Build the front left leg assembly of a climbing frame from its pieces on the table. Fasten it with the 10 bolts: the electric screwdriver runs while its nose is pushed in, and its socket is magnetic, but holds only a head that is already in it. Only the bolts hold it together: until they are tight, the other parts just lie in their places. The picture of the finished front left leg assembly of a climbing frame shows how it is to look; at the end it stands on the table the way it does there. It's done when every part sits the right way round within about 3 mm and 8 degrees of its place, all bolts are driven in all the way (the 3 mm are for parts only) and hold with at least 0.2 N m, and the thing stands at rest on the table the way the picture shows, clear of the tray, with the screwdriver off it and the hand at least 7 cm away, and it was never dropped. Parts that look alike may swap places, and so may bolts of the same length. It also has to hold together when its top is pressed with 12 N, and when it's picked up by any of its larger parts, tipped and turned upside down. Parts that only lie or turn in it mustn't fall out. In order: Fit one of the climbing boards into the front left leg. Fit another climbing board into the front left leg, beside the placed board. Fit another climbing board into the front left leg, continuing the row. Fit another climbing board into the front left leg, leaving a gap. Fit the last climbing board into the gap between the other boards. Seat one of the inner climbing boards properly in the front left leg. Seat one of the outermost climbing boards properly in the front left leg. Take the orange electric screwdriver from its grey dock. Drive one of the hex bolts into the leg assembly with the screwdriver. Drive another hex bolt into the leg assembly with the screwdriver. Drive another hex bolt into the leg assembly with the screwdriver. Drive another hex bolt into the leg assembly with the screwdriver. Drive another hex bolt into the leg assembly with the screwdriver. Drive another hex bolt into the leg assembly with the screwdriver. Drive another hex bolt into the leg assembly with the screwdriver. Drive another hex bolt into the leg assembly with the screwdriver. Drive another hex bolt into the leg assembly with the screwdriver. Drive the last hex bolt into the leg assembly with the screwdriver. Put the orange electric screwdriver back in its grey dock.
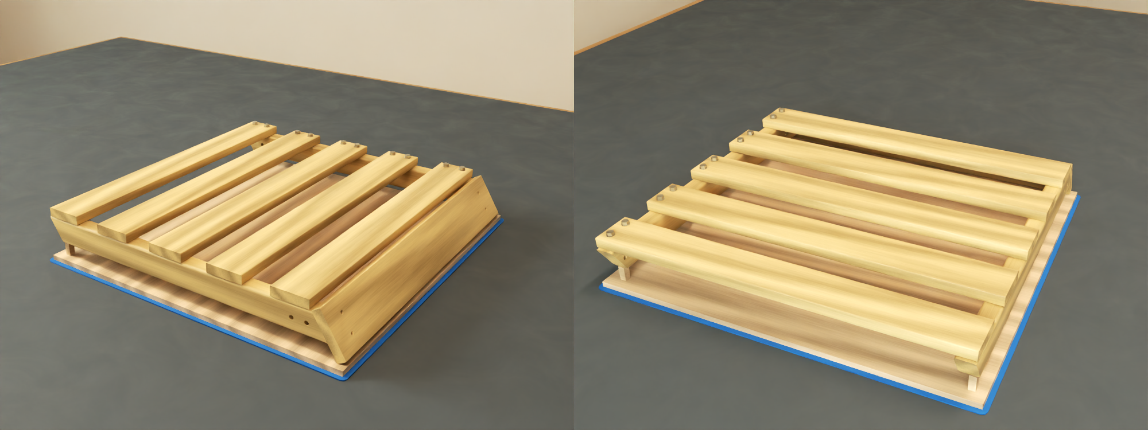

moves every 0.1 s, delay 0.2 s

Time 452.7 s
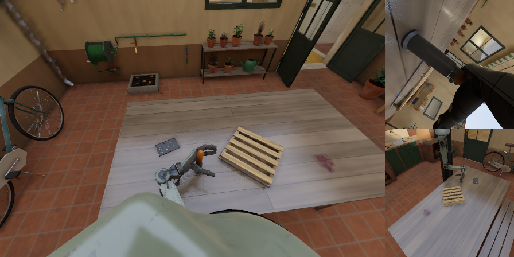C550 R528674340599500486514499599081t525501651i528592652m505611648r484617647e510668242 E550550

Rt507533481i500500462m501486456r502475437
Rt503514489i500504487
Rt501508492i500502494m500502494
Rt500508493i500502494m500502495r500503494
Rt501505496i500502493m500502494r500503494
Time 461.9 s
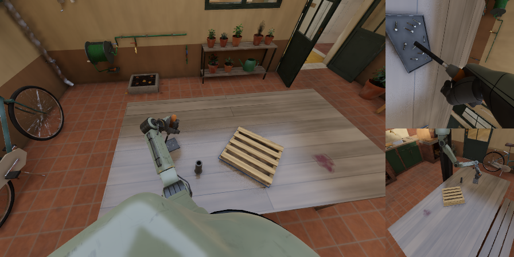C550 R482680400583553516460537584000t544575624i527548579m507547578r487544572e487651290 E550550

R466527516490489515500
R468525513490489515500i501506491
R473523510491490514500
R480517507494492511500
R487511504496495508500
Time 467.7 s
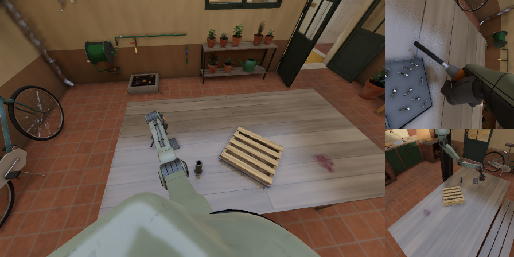C550 R458701411558580517429538560000t544575624i527548579m507547578r487544572e483638306 E550550

R521499496505509505500m500509493
R530498494507513507500
R538498492510517508500
R544498490512520509500
R545499487512521510500
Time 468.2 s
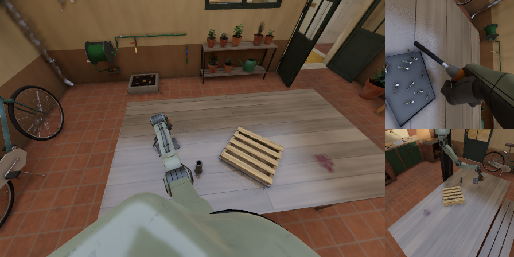C550 R467701409554582516436528571000t544575624i527548579m507547578r487544572e489645300 E550550

R542501486512520509500
R534504488510517507500r499508494
R525507491507513505500
R515509495504508503500
R508509497502504501500
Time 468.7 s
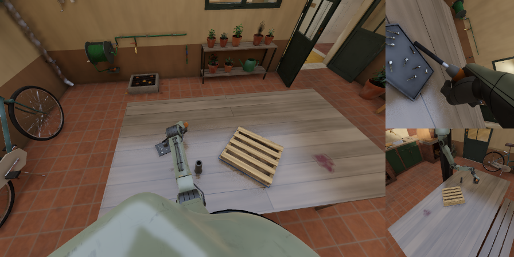C550 R491702403544588517466499594000t544575624i527548579m507547578r487544572e501659281 E550550

R503507499501502500500
R501505500r499508493
R500503500m501509493
R500501500
R500500500
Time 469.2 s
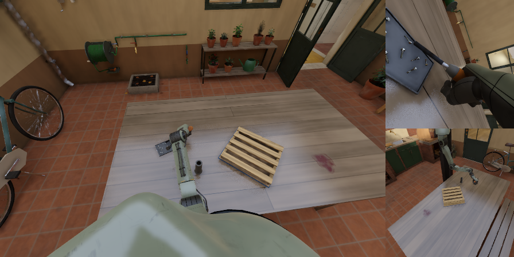C550 R494706402544588517472496596000t544575624i527548579m507547578r487544572e502659279 E550550

hold
hold
hold
Rm500508493
hold
hold
Rm499509493
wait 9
Ri500507492
hold
Rm500508493r500508492
hold
hold
hold
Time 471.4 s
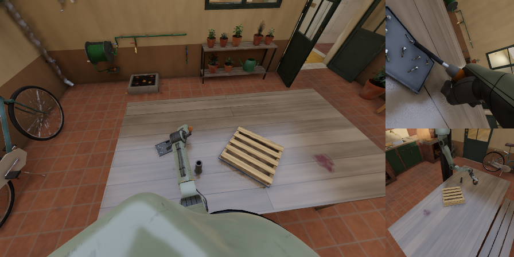C550 R494707402544588517472496596000t544575624i526548579m507547578r487544572e502659279 E550550

Ri501507492r499508493
Rm501509493
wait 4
Ri501506491
Rm500508493
hold
hold
Rm499509493
hold
R499500499
R499501499
R498502499
R496501499
R493500498
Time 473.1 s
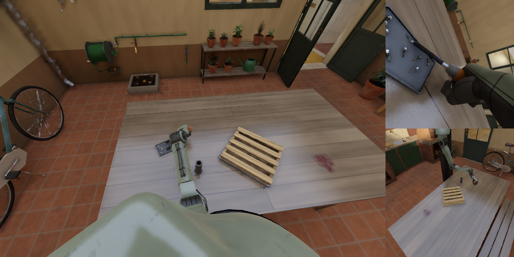C550 R494707402544588517472496596000t544575624i527548579m507547578r487544571e502660279 E550550

R490499497
R488499497
R488499497
R492500497
R496500498m500509493
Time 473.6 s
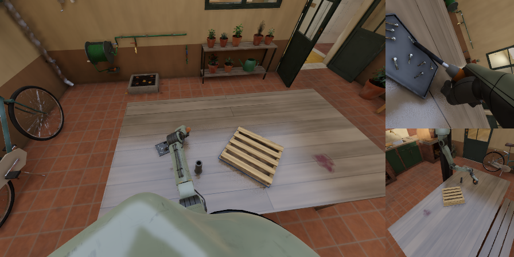C550 R490707401544588517472496596000t544575624i527548579m507547578r487544571e501660279 E550550

hold
R501499500
Rr499508494
hold
hold
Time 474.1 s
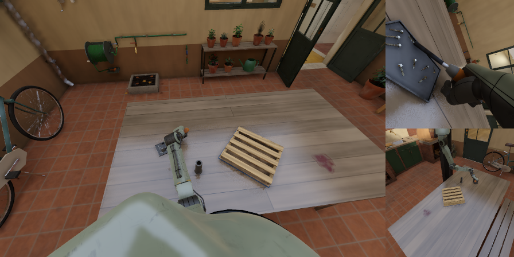C550 R488708400544588517472496596000t544575624i527548579m507547578r487544571e500660279 E550550

hold
hold
hold
Rm501509493
hold
hold
hold
hold
hold
Rm500508493
hold
hold
Rm499509493
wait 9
Ri501507492
hold
Rm500508493
Rr500508493
hold
hold
hold
hold
hold
hold
hold
hold
Ri501506491
Rr499508494
hold
hold
Rm501508493
hold
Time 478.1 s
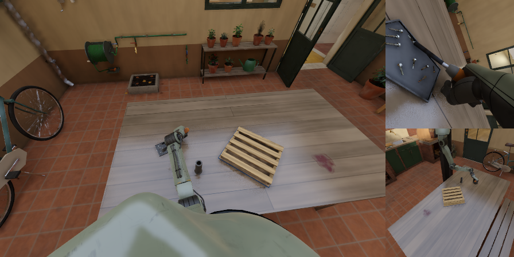C550 R488708400544588517472496596000t544575624i527548579m508547578r487544571e500660279 E550550

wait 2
Rm500508493
R499498500
R497498500
R494498499m499508493
R492499497
R490499496
R490499496
R491499498
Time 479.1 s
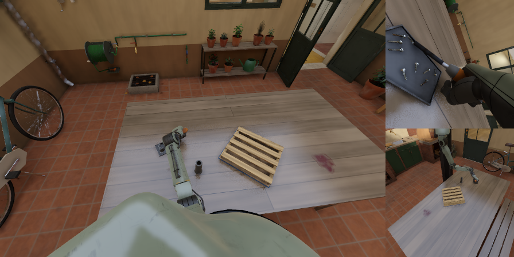C550 R485708399544588517472496596000t544575624i527548579m507547578r487544571e499659279 E550550

R493500498
R496501499
R498501499
R499501499
R498501498
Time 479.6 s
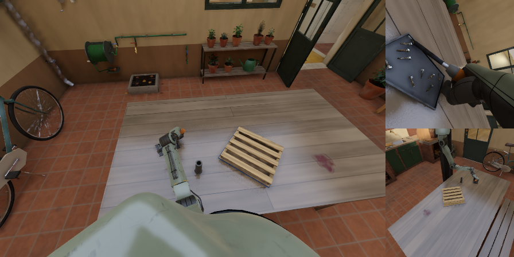C550 R481708398544588517472496596000t544575624i527548579m507547578r487544571e498659278 E550550

R498500498499500501500
R498499497496502500500
R499499495492505498500
R499498493488507497500i500507491m500508493
R499498492486508497500
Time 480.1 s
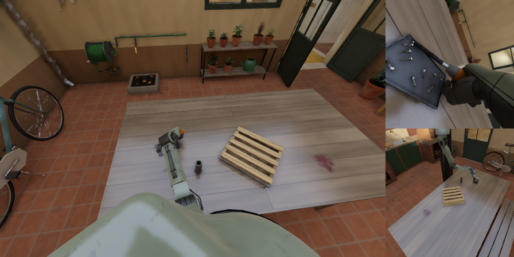C550 R481709397545589510476502597000t544575624i527548579m507547578r487544571e496658281 E550550

R499497492485508496500
R499496491485508496500
R499496491484509497500t499503499
R499496491484509497500
R498495492485508496500
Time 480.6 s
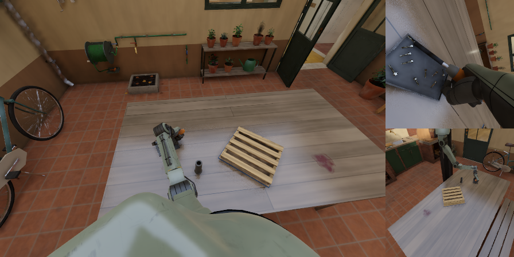C550 R482708391550584478493529596000t544575623i526548579m507547578r487544571e490650294 E550550

R498494493485508496500
R498494494487507497500
R498495495491505498500i501506491
R498496497495502499500m501508493
R498496498
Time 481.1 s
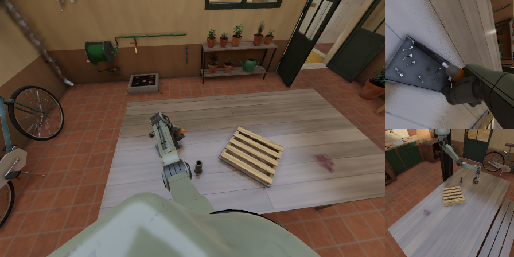C550 R481705386550573452508551586000t544575624i526548579m507547578r487544571e485638307 E550550

R498496499500500500500
R498497499
R498497499
Rm500508493
R498498500
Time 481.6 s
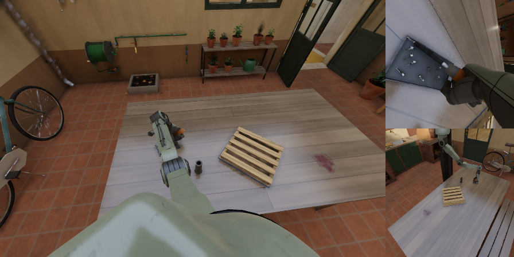C550 R481704386550571451510552585000t544575624i527548579m508547578r487544571e485637308 E550550

R499497500i501506491
R501495500
R504493501m499508493
R507492501
R506492501
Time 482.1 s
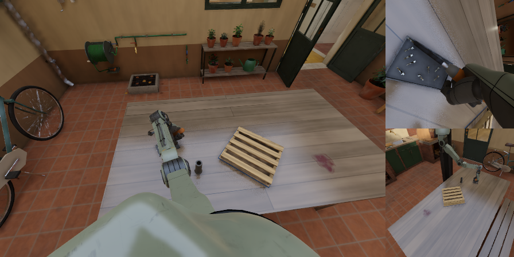C550 R482702386550571451509552585000t544575624i527548579m507547578r487544571e485637308 E550550

R504494501
hold
R500498500
hold
hold
Rm500508493
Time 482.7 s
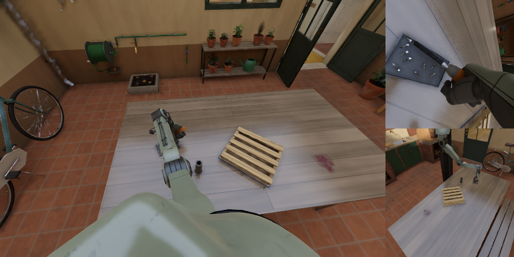C550 R484700386550571451509552585000t544575624i527548579m507547578r487544571e486637308 E550550

hold
hold
hold
hold
hold
hold
hold
hold
Rr499508494
hold
Rm501508493
hold
hold
hold
hold
Rm500508493
hold
hold
Rm499508493
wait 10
Rm500509493
hold
hold
hold
hold
hold
Rm501508493
hold
hold
hold
R500499500501500501500
R500500502503498501500
R500502504506496502500m500508493
R500503507511493503500
R500504510515489505500
R500505513519486506500m499508493
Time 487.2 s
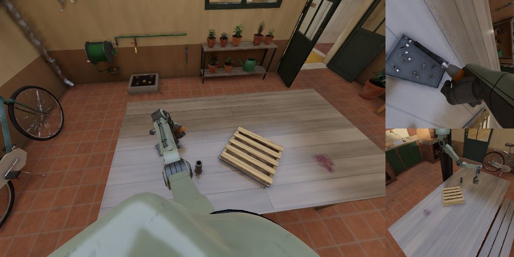C550 R484700388550575458504547588000t544575624i527548579m507547578r487544571e488642303 E550550

R500506515522484506500
R499506515523484506500
R498506514521485506500
R498505511517488505500r500508493
R498504508512492504500
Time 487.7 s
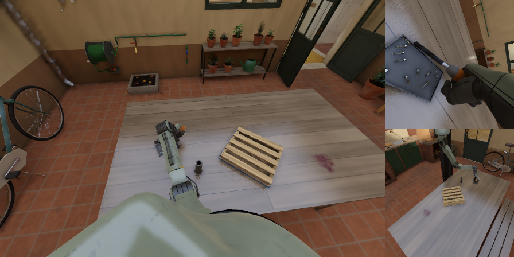C550 R482704398548588502475512596000t544575624i527548579m507547578r487544571e496656285 E550550

R499504505507495503500
R500504502504497502500
R500503500
R500501500r499508494
hold
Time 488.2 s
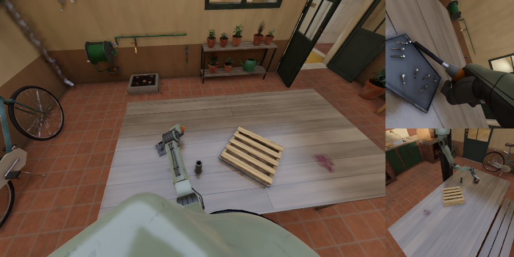C550 R481706402542588520464496593000t544575624i527548579m507547578r487544571e499659280 E550550

hold
R500499500
Rm500509494
hold
hold
hold
hold
hold
Rm501508493
Ri500507491
hold
hold
hold
Rm500508493
hold
hold
hold
hold
Ri501506491m499508493
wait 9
Rm500509493
hold
hold
hold
hold
Rm501509493
hold
hold
hold
Ri501506491
hold
Rm500509494
hold
hold
Rm499508493
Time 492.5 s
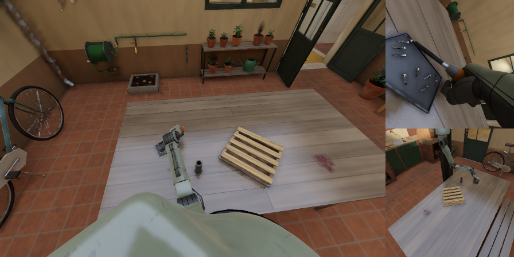C550 R481707402542588521464495593000t544575624i527548579m507547578r487544571e499659280 E550550

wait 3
R499499499
R498500499
R497501499
R497502499
R498502499
R498502499
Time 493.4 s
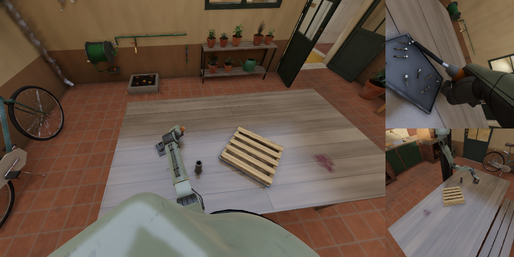C550 R481708402542588521464495593000t544575624i527548579m507547578r487544571e498659280 E550550

R498501499
R498500499499501500500
R499499497496503499500
R500499495492504498500
R500499493488506497500m500508493
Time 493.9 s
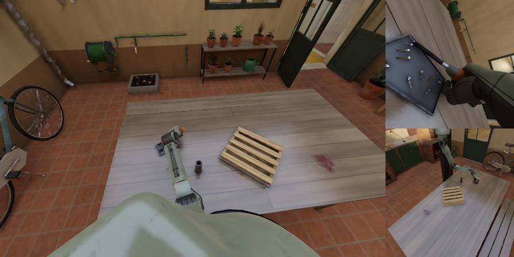C550 R480709401543588519465497594000t544575624i527548579m507547578r487544571e498659280 E550550

R500498492486508496500
R500497491485509495500r499508495
R500497490485510495500
R499496491484510495500t499503498
R498495491484509495500t499504498m501508493r499508494
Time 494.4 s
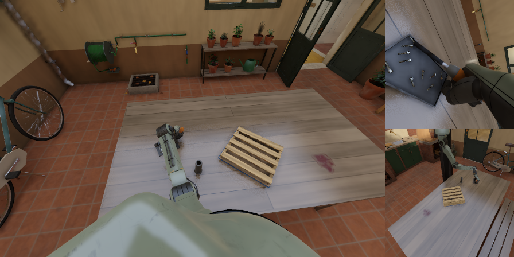C550 R481708396550586490481523595000t544576623i527548579m507547578r487545571e492651292 E550550

R498495492484509495500
R498494493485509495500t499503498
R498494494488508496500t499502498
R498495495492506497500
R498496497496503499500
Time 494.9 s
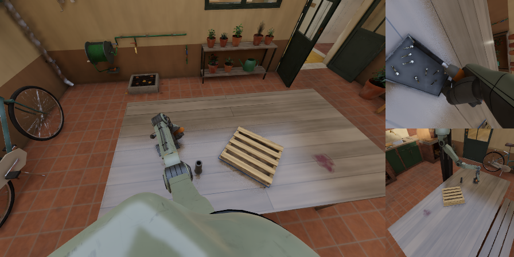C550 R481705390553574459499549587000t544575624i527548579m507547578r486545571e486638307 E550550

R497496499
R497496499500501500500
R497496500m500509493
R497496500
hold
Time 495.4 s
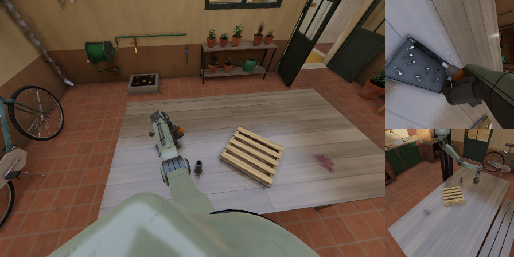C550 R481704389553572455502552585000t544575623i527548579m507547578r487544571e484636309 E550550

R499497500
R500497501
R503495502
R506492502m499509494
R507491502r500508494
